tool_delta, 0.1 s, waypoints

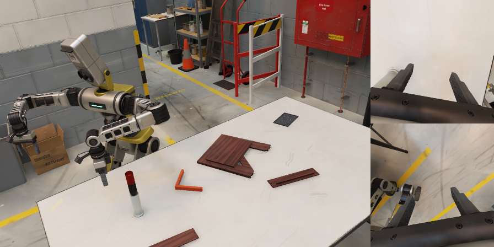R -923 846 1362, 0 100 0, -100 0 3, 76. L -453 845 1093, 0 100 0, -26 0 97, 76. Base. Camera 982, -5 49 87, 99 11 0

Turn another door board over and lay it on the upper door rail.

R510494500500500496500 L486498500500500497500 B498500501
